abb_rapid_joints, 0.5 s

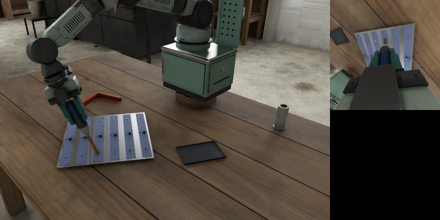R joints 4 66 4 56 13 71 -61, 600 7 148, -20 27 -94, 78 -54 -32, 31. Camera 975 748 609, -63 -61 -48, -70 72 0
MoveAbsJ [3.8,65.9,3.7,55.7,12.7,71.3,-61.3], vmax, fine, tool0;
g_MoveTo 31.0;

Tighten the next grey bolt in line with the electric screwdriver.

MoveAbsJ [2.2,62.7,2.8,61.3,11.8,66.4,-60.3], vmax, fine, tool0;
g_MoveTo 0.4;
